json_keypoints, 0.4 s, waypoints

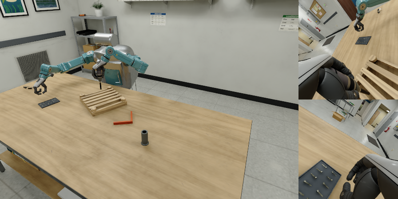R 723 -352 69, 6 14 -99, 93 -37 0, 0, tips 17 36 106, 19 58 108, 6 44 74. L 582 148 232, 0 0 -100, -68 74 0, 25, tips 15 -24 123, 23 -63 124, 6 -65 125. Base. Camera 1680 975 761, -82 -31 -49, -34 94 -2
{"right": {"points": [716.4, -369.1, 187.1, 714.0, -348.0, 68.6, 733.0, -355.5, 68.6], "thumb": [17.4, 35.6, 106.1], "index": [18.5, 58.4, 107.5], "middle": [6.1, 43.6, 74.0]}, "left": {"points": [581.8, 147.5, 352.0, 566.8, 164.2, 231.9, 597.2, 131.1, 232.0], "thumb": [15.1, -23.9, 123.3], "index": [23.0, -62.7, 124.5], "middle": [6.1, -65.1, 124.9]}, "base": [0.0, 0.0, 0.000]}

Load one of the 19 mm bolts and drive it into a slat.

{"right": {"points": [716.2, -369.2, 187.3, 713.8, -348.0, 68.8, 732.8, -355.5, 68.8], "thumb": [17.3, 35.7, 106.0], "index": [18.5, 58.5, 107.6], "middle": [6.0, 43.7, 74.2]}, "left": {"points": [581.6, 147.4, 353.1, 571.6, 158.6, 233.1, 591.9, 136.5, 233.1], "thumb": [18.1, -54.9, 112.3], "index": [20.6, -46.5, 118.3], "middle": [5.2, -45.2, 114.9]}}
